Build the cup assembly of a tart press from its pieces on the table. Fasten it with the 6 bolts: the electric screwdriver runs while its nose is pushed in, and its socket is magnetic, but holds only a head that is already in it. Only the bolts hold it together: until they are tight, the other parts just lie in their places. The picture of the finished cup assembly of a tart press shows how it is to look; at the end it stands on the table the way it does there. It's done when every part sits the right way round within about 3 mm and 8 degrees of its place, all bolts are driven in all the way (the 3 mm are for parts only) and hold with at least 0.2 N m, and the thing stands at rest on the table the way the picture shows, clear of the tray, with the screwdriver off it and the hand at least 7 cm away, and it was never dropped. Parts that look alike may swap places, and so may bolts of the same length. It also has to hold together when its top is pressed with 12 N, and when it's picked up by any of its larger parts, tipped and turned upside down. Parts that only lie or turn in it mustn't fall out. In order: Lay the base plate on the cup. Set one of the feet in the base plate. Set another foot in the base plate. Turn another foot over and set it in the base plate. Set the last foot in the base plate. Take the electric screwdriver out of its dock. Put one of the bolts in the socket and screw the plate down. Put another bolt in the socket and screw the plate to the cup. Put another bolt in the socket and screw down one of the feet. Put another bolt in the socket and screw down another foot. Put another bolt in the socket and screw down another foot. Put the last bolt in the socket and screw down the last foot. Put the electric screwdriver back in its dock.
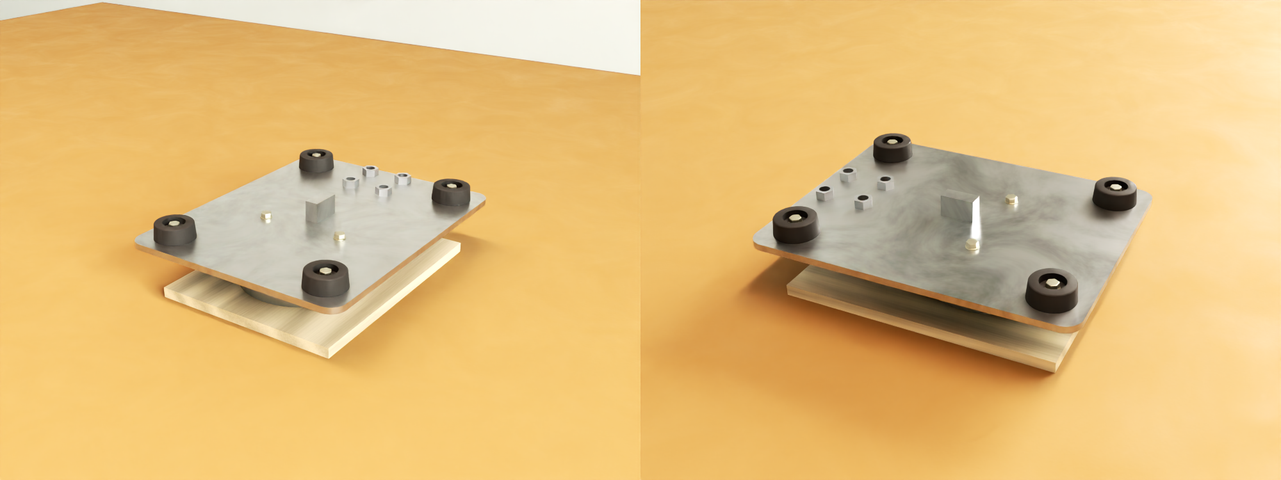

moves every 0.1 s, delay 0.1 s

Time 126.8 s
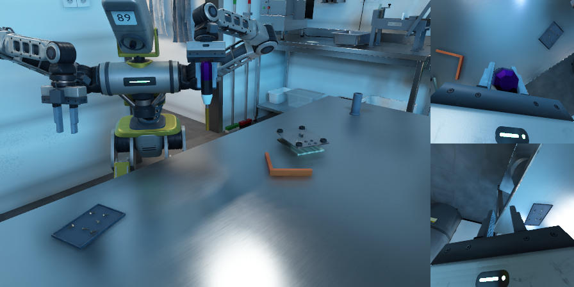C524 R403589471498598482600500491033e339533513 L501561491505587451400501491033e546536568

R496500501500501500500 L497499499 B500500579
R495500501 L496499497500501500500 B500500576
R494500501500501500500 L496498496 B500500572
R494500501500502500500 L495498496500502500500 B500500568
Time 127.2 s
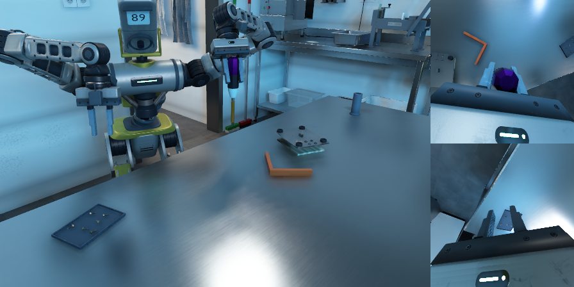C524 R428589468502598483599500513033e356534495 L520561509515587453405500470033e547535594

R493500500 L494499495 B500500564
R492500499500502500500 L494499494500502500500 B500500559
R490499499500502500500 L495499492500502500500 B500500553
R489499499500503500500 L494499491500503500500 B500500546
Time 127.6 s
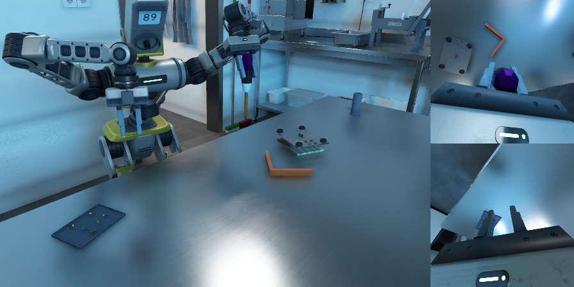C524 R446589470504598483596500527033e371534484 L531561524522587456410500456033e543534612

R488500499500503500500 L493499490500503500500e497494493 B500500540
R488500498500503500500 L493499490500503500500 B500500534
R488500498500503500500 L493498490500503499500 B500500527
R487500498500503500500 L493499489500503500500 B500500520
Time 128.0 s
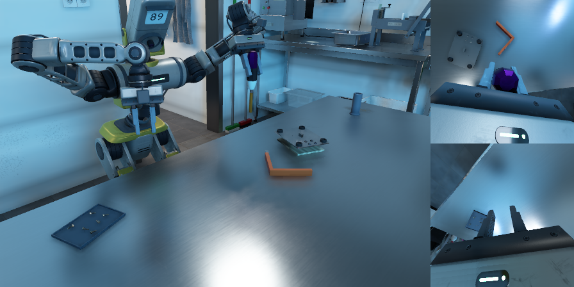C524 R453589471505598483594500533033e378536479 L535561530525587457413501451033e539532621

R486500497500503500500 L493499488500503500500 B500500512
R486500497500503500500 L493499488500503500500 B500500505
R487500497500503500500 L493499489500503500500
R490500498500503500500 L494499491500503500500
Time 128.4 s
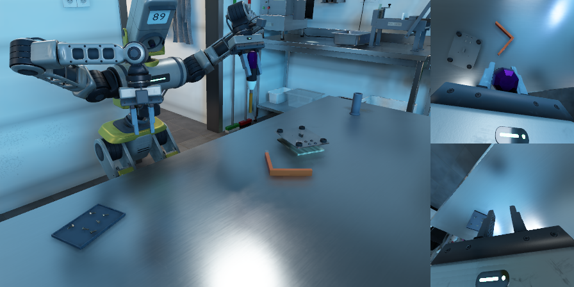C524 R450589471505598483595500531033e375538478 L533561528524587457412501453033e538531619

R494500499 L497499494
R497500500
L499499500
hold
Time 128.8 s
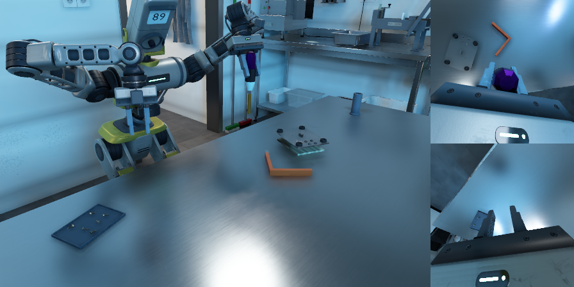C524 R448589470505598483596500529033e373538478 L532561526523587456411501454033e538531617

hold
R500500500 L500499500
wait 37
R498502497500503500500
R496505493501507499479
R494508487502514498500
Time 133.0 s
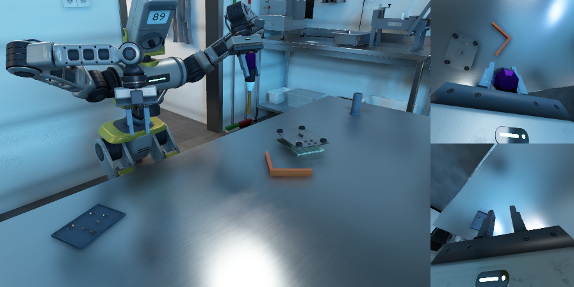C524 R448590470504598483596500527028e373539478 L532561526523587456411501454033e538531617

R493511482502521497500
R491514479503529496500
R490515478503535495500
R490514476503538495500
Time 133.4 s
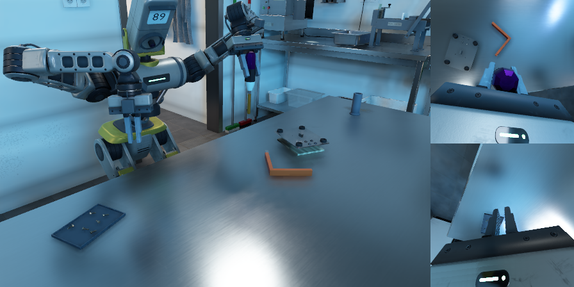C524 R444595462504599486600495492012e370543477 L532561526523587456411501454033e538531617

R490514477504539496500
R489515477504540496500
R490515477503540496500e497517495
R490515477503539497500
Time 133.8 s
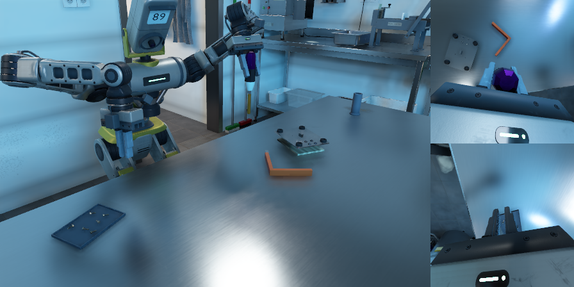C524 R440601452503599489578491438012e368548476 L532561526523587456411501454033e538531617

R490516477503539497500
R490515477503540497500
R489515477503540498500
R489515477503539498500e502510496
